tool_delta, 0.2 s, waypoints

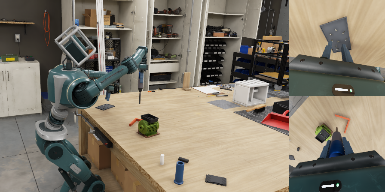R 1 447 1932, 1 100 0, -16 0 99, 35. L -280 720 2337, -16 98 -8, 43 0 -90, 30. Base. Camera 795, 2 28 96, 100 -6 0

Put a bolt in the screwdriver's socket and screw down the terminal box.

R500500499500500500465 L505499499493498462496
